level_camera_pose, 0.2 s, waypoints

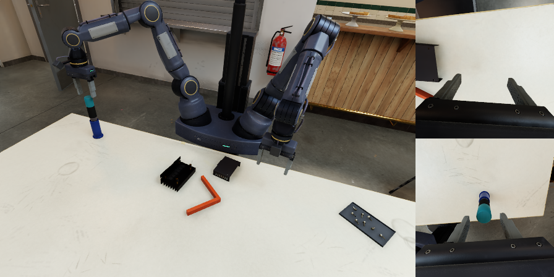R -498 434 918, 0 100 0, -94 0 33, 60. L 273 551 631, 0 100 -1, 87 -1 -50, 92. Base. Camera 1420, 3 57 82, 100 -6 0
R375609480500600500406500533060 L568638408500600499587499450092 B500500500

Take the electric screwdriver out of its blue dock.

R376614479500600500405500533060
